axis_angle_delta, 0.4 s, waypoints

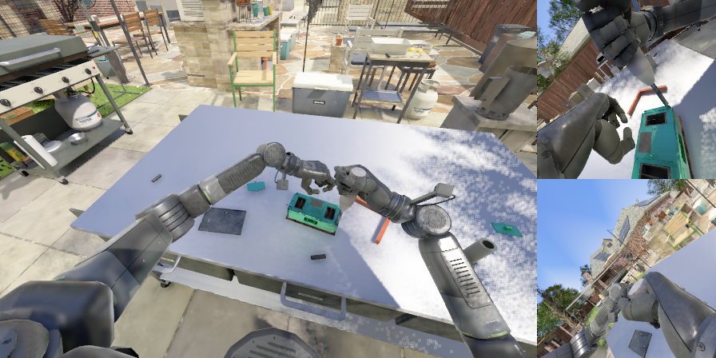R 461 -43 257, -29 95 7, 95 28 16, 0, tips 36 64 103, 19 35 73, 5 33 72, -9 28 69, -21 27 69. L 555 -42 106, 8 -33 -94, -25 91 -34, 1, tips 18 -35 106, 19 -59 108, 6 -43 74, -10 -40 66, -22 -39 59. Base. Head 14 42. Camera 105 19 598, 68 17 -71, 23 -97 -2

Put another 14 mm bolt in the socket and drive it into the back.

right position: 0.0 0.0 -0.4; rotation: -0.97 -0.24 0.06 0.5; thumb: -0.2 1.1 -0.6; index: 0.1 0.9 -2.2; middle: 0.0 0.9 -1.8; ring: -0.2 1.2 -1.9; little: -0.1 1.3 -2.3
left position: 0.0 0.0 0.0; gripper: 0.0; thumb: 0.0 0.0 0.0; middle: 0.0 0.0 0.0; ring: 0.0 0.0 0.0; little: 0.0 0.0 0.1
base: 0.0 0.0 0.0
